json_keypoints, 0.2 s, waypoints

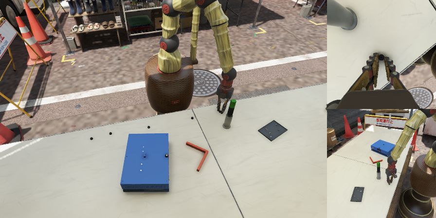R 376 263 20, 0 0 -100, -69 -73 0, 16. Base. Camera 1221 -277 961, -70 13 -70, 22 98 -4
{"arm": {"points": [375.7, 263.9, 139.8, 388.4, 276.4, 19.8, 363.8, 250.4, 19.8]}, "base": [0.0, 0.0, 0.000]}

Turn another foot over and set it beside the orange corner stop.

{"arm": {"points": [378.2, 260.1, 150.4, 389.6, 272.0, 30.4, 366.9, 247.9, 30.4]}}
